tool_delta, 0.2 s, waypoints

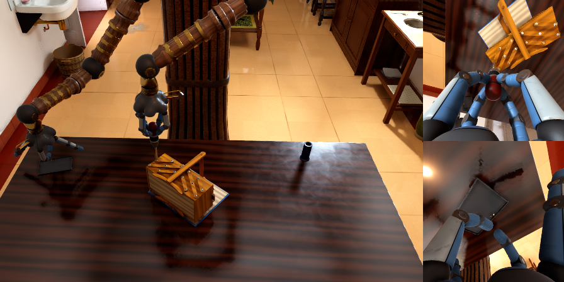R -742 1167 1221, -2 98 21, -14 -21 97, 10, tips 0 -15 163, 144 0 160, 0 15 163, -146 0 157. L -211 886 1072, -3 100 4, 88 5 -48, 28, tips 0 23 177, 22 0 177, 1 -24 178, -24 0 178. Base. Camera 1982, 1 66 75, 100 -2 0

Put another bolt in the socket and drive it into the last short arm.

R500500500500499499501t500500500i503500497m500500500r500500500 L500500501501500499485t503472482i462499473m501542469r535500476 B500500500
